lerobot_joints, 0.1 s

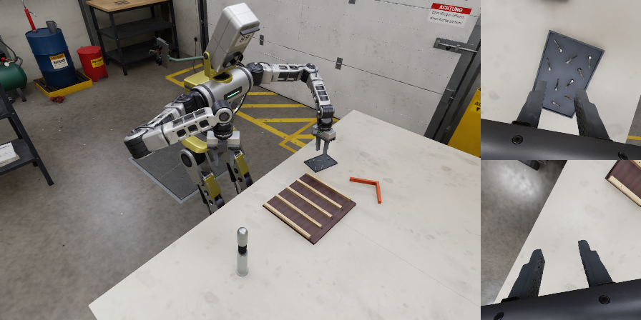R joints 102 72 -77 124 -72 108 -76, 328 -291 308, 0 0 -100, 76 65 0, 44. L joints 80 61 -96 104 -100 71 -60, 445 282 90, 10 -5 -99, -97 24 -10, 36. Torso joints 401. Base. Camera 929 -897 1011, -51 59 -63, 76 65 0
{"right_j1.pos": 101.8, "right_j2.pos": 72.5, "right_j3.pos": -76.5, "right_j4.pos": 123.5, "right_j5.pos": -72.5, "right_j6.pos": 108.3, "right_j7.pos": -75.9, "right_grip.pos": 40, "left_j1.pos": 79.9, "left_j2.pos": 60.8, "left_j3.pos": -95.7, "left_j4.pos": 103.5, "left_j5.pos": -99.9, "left_j6.pos": 70.9, "left_j7.pos": -59.7, "left_grip.pos": 33, "t1.pos": 400.8, "forward.pos": 0.0, "left.pos": 0.0, "turn_left.pos": 0.0}

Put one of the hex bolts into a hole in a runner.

{"right_j1.pos": 101.8, "right_j2.pos": 72.4, "right_j3.pos": -76.5, "right_j4.pos": 123.5, "right_j5.pos": -72.5, "right_j6.pos": 108.3, "right_j7.pos": -75.9, "right_grip.pos": 40, "left_j1.pos": 81.2, "left_j2.pos": 58.7, "left_j3.pos": -100.1, "left_j4.pos": 110.9, "left_j5.pos": -116.5, "left_j6.pos": 75.9, "left_j7.pos": -58.2, "left_grip.pos": 7, "t1.pos": 400.7, "forward.pos": 0.0, "left.pos": 0.0, "turn_left.pos": 0.0}
